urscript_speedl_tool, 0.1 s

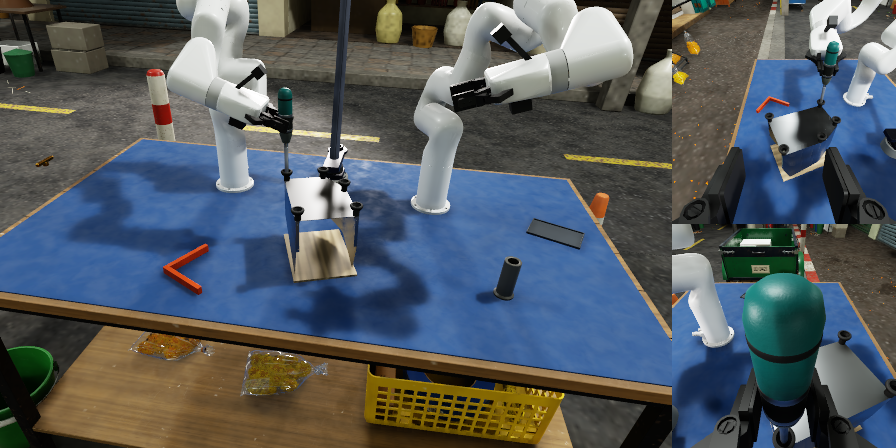R -122 367 1055, 93 32 -15, -16 0 -99, 34. L 253 236 857, -93 34 15, 15 0 99, 62. Camera 705, 2 53 85, 100 -4 0

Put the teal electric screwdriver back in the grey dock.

speedl(in_tool([0.062, 0.003, -0.013, 0.00, 0.00, 0.00]), a=5) # right
rq_move(185) # right
speedl(in_tool([0.036, -0.002, 0.096, 0.00, 0.00, 0.00]), a=5) # left
rq_move(77) # left
